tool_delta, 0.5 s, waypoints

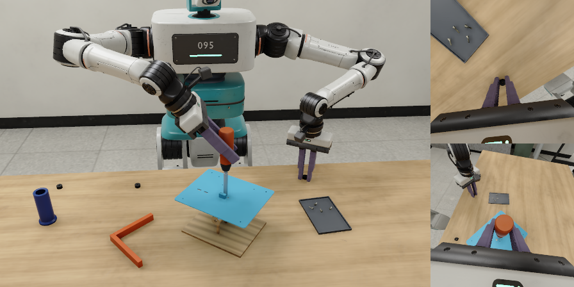R 41 502 834, 64 76 5, 8 0 -100, 37. L 291 728 1063, 3 100 6, -90 0 43, 17. Base. Camera 1503, 0 50 87, 100 0 0

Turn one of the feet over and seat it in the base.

R496500505500500500491 L500500500500500500484 B500500500
